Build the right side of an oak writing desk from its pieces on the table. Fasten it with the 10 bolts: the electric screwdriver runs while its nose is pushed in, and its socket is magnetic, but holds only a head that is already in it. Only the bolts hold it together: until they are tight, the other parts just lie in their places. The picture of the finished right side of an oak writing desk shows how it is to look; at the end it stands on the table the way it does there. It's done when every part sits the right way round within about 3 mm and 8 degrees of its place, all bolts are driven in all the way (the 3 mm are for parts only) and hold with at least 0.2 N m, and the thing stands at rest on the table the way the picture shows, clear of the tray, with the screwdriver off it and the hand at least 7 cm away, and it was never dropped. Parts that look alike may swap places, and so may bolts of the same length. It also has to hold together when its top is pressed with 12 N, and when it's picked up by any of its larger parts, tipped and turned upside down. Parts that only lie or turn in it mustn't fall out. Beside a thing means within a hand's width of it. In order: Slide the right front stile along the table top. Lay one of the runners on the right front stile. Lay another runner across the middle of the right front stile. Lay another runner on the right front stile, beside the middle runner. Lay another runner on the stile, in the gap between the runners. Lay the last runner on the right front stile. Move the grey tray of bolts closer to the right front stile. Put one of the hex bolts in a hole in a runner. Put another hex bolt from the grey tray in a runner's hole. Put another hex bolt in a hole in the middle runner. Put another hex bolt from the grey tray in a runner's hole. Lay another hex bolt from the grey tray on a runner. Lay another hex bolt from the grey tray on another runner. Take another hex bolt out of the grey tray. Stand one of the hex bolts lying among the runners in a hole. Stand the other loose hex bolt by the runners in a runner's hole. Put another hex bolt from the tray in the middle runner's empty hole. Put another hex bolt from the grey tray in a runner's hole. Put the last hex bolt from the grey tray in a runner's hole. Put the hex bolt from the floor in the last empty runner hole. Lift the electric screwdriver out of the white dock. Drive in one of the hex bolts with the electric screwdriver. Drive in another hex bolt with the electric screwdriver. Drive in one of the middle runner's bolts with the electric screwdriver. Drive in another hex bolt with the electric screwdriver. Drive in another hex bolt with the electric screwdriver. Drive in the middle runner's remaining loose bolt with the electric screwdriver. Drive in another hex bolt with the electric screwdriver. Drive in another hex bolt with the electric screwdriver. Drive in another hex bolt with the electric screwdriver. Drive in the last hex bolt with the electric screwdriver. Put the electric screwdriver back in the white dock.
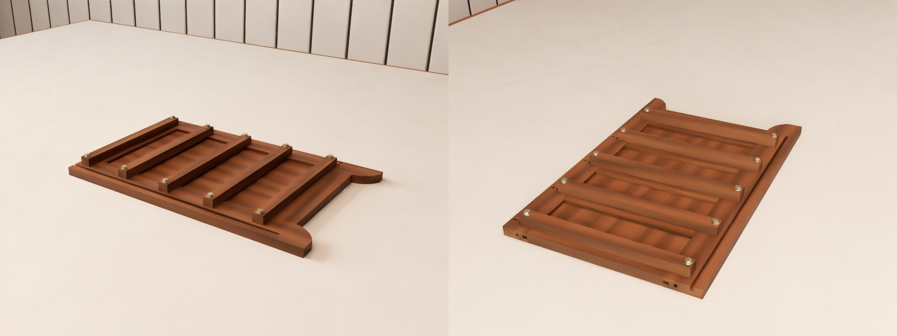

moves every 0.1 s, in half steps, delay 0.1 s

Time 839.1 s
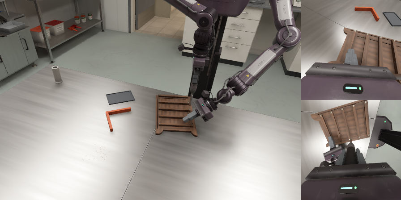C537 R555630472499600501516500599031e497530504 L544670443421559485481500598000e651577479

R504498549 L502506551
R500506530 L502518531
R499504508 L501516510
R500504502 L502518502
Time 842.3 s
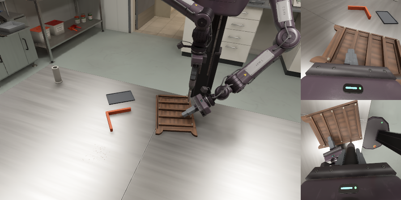C537 R556633483499600501516499599031e495531505 L545672454419556484481500598000e652580483

R500510500498500500500
R500510500
hold
R498508500
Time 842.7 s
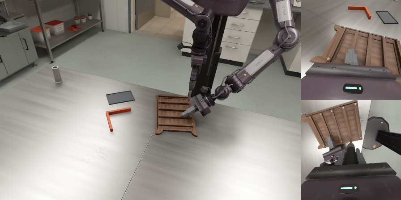C537 R556634483499600500516500599031e495532505 L545672454419556484481500598000e652580483

hold
R500506500
R500506500
hold
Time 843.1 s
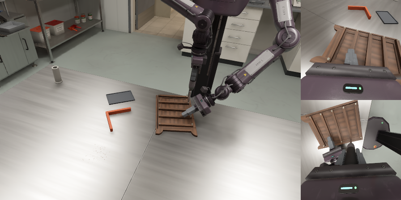C537 R556634483498600500516500599031e495532505 L545672454419556484481500598000e652580483

R500506502
hold
R498506502
hold
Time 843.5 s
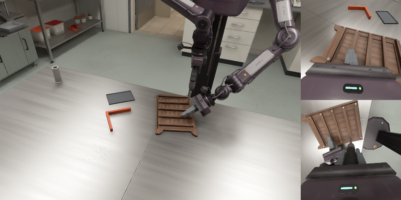C537 R556634483498600500516500599031e495532505 L545672454419556484481500598000e652580483

R498508500
R498508498
R498506498
hold
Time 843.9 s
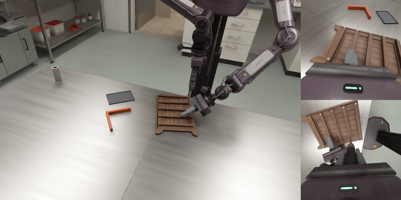C537 R556635483499600501516499599031e495533505 L545672454419556484481500598000e652580483

hold
R500506500
R498506502
hold
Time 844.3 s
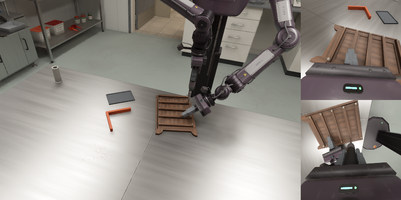C537 R556635483499600501516499599031e495533505 L545672454419556484481500598000e652580483

hold
hold
R500506500
hold
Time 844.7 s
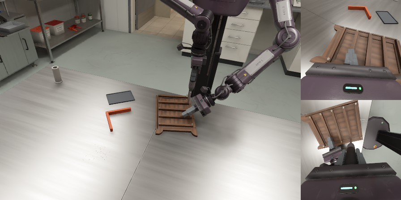C537 R556635483499600501516500599031e495533505 L545672454419556484481500598000e652580483

hold
R498508502
hold
hold
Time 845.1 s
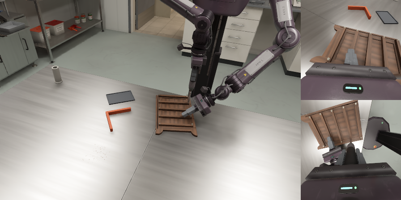C537 R556635483499600501516500599031e495533505 L545672454419556484481500598000e652580483

hold
hold
R500508500
hold
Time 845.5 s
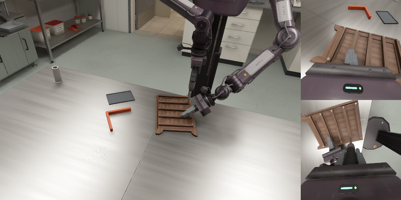C537 R556635483499600500516500599031e495533505 L545672454419556484481500598000e652580483

hold
hold
hold
R498508500
